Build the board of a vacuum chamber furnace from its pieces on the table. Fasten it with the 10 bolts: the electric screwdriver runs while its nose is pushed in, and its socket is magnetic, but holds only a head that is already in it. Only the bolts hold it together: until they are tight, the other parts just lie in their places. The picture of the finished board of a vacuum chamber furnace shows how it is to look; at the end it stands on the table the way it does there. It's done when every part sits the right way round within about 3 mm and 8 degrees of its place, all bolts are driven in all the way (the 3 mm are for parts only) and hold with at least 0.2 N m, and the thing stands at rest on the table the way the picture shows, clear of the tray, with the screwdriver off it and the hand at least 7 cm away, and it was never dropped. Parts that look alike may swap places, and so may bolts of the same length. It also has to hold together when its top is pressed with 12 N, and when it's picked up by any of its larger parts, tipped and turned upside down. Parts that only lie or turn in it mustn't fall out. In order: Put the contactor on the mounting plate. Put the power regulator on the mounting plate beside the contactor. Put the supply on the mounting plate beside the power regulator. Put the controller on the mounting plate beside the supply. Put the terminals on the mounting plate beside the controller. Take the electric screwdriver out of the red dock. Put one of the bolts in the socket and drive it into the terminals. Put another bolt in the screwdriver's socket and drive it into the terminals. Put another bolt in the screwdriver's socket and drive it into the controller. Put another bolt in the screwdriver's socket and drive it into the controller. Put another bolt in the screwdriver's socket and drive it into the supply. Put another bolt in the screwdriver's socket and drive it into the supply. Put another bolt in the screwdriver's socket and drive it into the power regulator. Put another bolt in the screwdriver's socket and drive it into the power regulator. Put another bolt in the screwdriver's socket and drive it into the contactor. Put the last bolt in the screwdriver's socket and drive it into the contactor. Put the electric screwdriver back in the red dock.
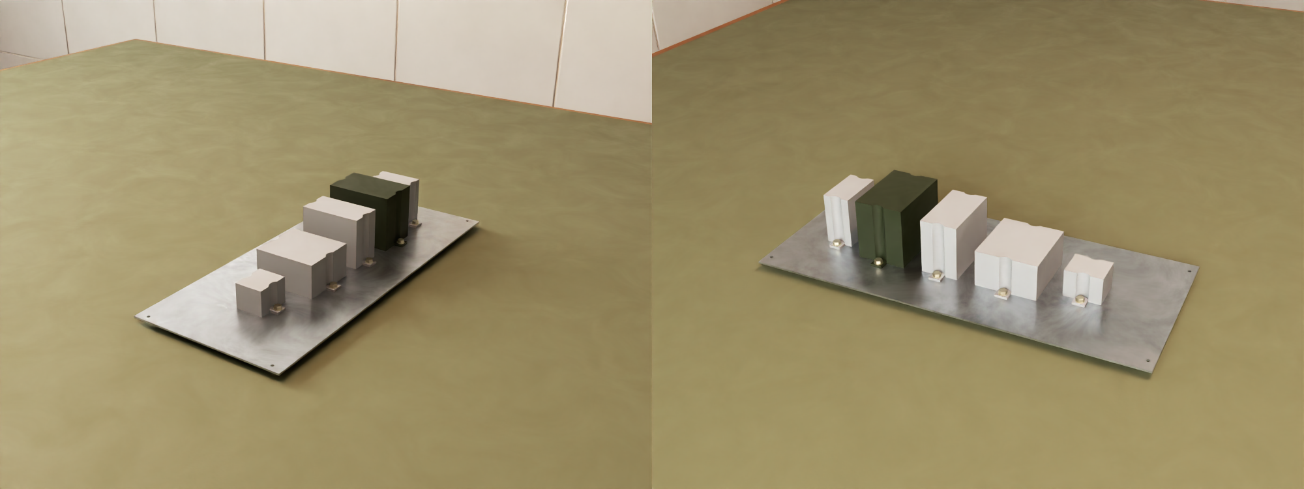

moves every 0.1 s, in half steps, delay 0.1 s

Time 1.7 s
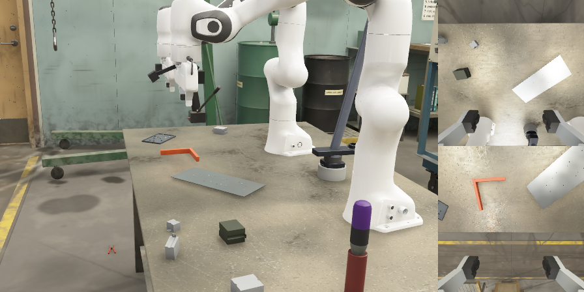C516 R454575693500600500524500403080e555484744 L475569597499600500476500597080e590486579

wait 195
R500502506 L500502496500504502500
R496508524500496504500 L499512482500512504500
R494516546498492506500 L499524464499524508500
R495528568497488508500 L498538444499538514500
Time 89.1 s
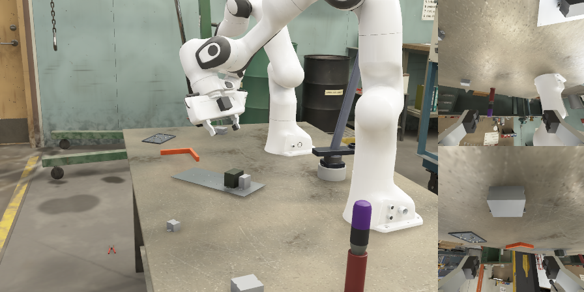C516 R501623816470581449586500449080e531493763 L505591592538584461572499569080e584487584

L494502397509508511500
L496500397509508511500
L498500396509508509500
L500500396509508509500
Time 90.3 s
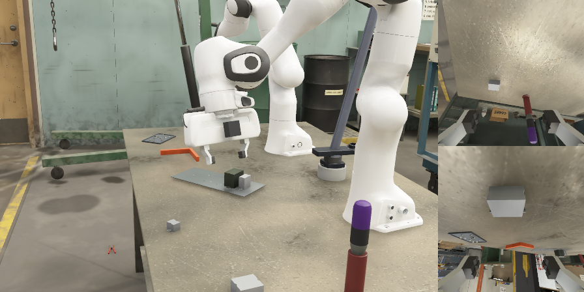C516 R501623816470581449586500449080e531492763 L506592524515596477584500554080e598484567

L516502397509506507500
L518508399509508507500
L518520403511508509500
L515538413511506509500
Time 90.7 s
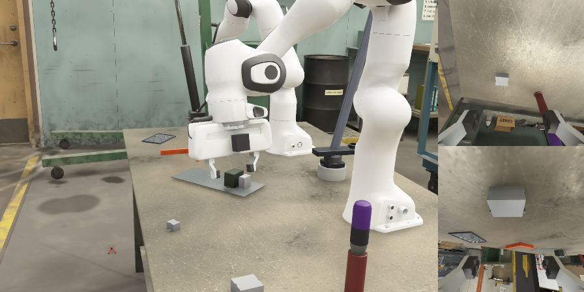C516 R501623816471581449586500449080e531492763 L510595500508599486587500549080e594485564

L512554419509506507500
L510570429509508507500e419526488
L511582439509508507500
L508586452509506507500
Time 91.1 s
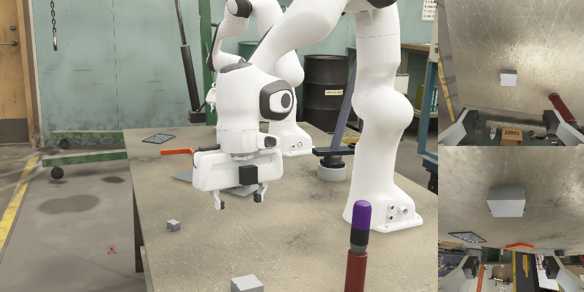C516 R501623816471581449586500450080e531492763 L512608486503600493590500543080e578491561

L507586458510506505500
L504574470510506505500
L506556480508504505500
L501530490
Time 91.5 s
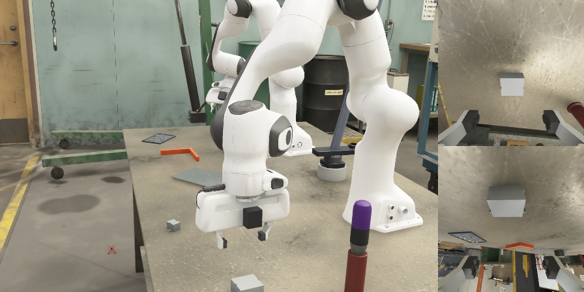C516 R501623816471581449586500450080e531493763 L514623479500600500592500540080e567499554

hold
hold
hold
hold
hold
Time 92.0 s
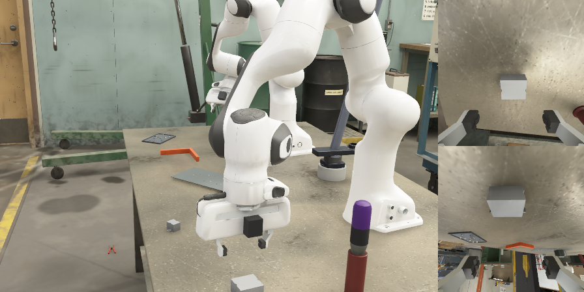C516 R501623816471581449586500449080e531492763 L514625479500600500592501540080e566499553

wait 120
R500506502500500500490
R501522508
R503542512
R503562516500498500500e426552520
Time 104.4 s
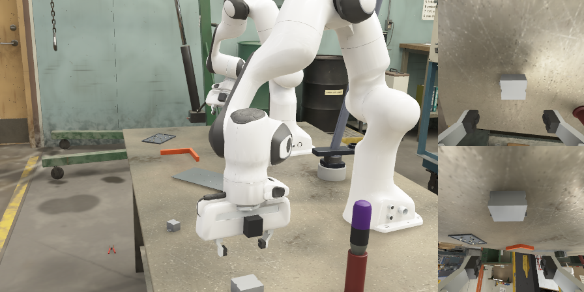C516 R501628817471581449586500450070e524496765 L514625479500600500592500540080e566499553

R501570514
R500562506
R496548500
R494532494
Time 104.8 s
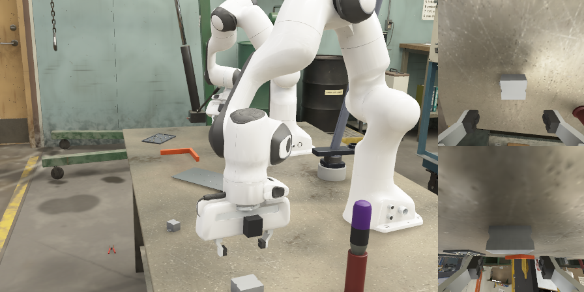C516 R501641819471581448587500451070e512507769 L514625479500600500592500540080e566499553

R499522492
R498510496
R498506500
hold
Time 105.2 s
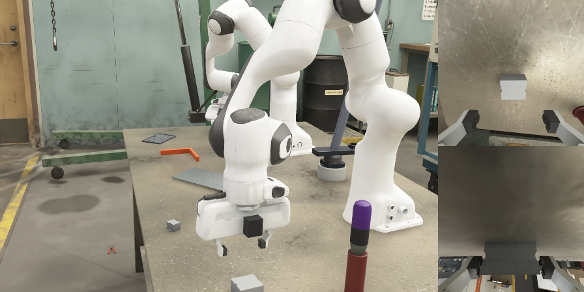C516 R500645818471581449587500450070e510509770 L514624478500600500592501540080e566499553

R500500500
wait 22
R500500500500500500460
R500500500500500500460
R500500500500500500460
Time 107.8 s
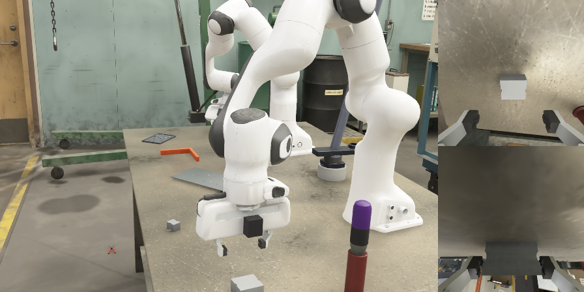C516 R500644818471581449587500450070e510509770 L514625478500600500592501540080e566499553

R500500500500500500460
R500500500500500500460
R500500500500500500490
R500500500500500500490
R500500500500500500490
R500498500
R500490500e503494492
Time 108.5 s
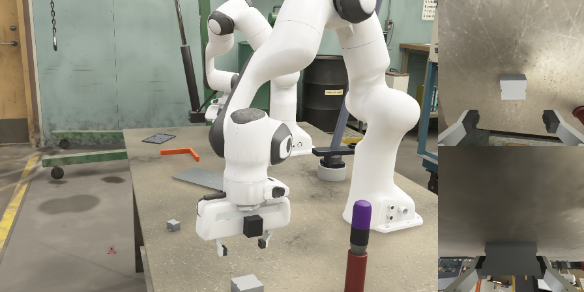C516 R500644818471581449587500450054e510509770 L514624478500600500592501540080e566499553

R498476498
R495458490498502498500
R490444479494504494500
R481438462491508485500
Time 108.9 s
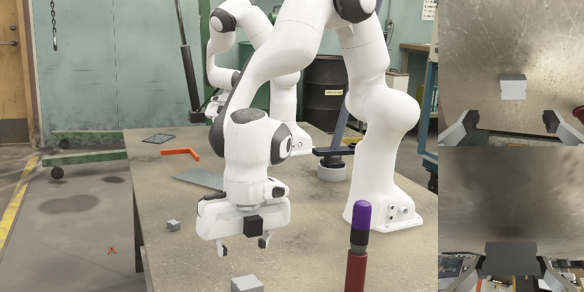C516 R500638816471581449586498449054e516502766 L514624478499600500592501540080e566499553

R470438447486512479500e555452458
R463442433484514477500
R462448425484514475500
R460458419486514473500
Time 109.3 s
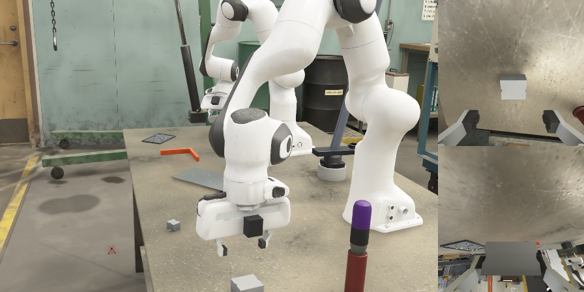C516 R493625804478579443579480442054e530492758 L514624479499600500592501540080e566499553

R457468414488512473500e548476482
R453478410488512473500
R453486408488514473500
R455492406490514471500
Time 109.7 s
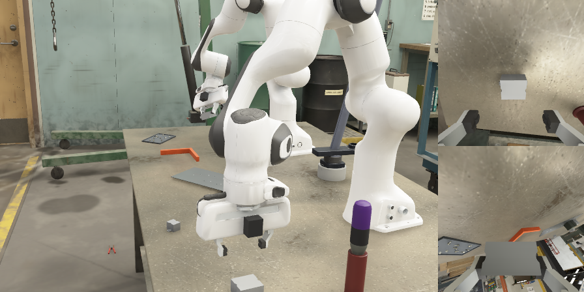C516 R484619785489577438565459437054e538488755 L514624479499600500592501540080e566499553

R455496406492512471500
R457500408494512471500
R461502409494514471500
R465500407494514471500e479510458
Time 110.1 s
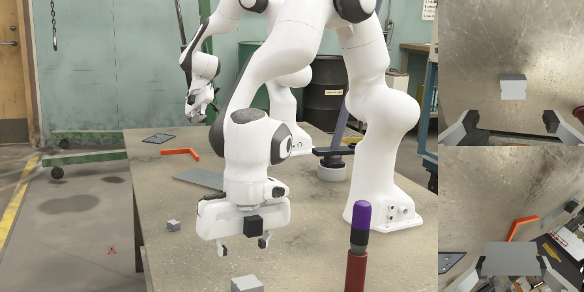C516 R473618763501575434544441433054e535489748 L514624479500600500592501540080e566499553

R467500405496512470500
R472498403498510470500
R474498402498510470500
R478498400500512470500
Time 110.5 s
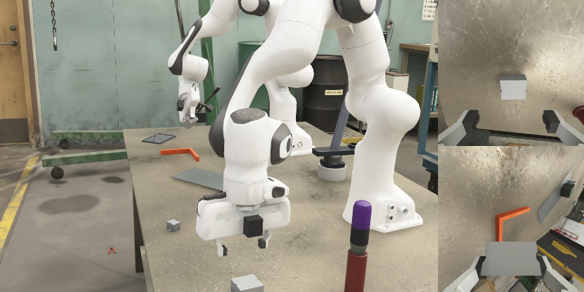C516 R467618744511573433525432431054e531492739 L514624479500600500592501540080e566499553

R484500398502512470500
R490500397502510470500
R496500395502510470500e495514456
R502498398504510470500
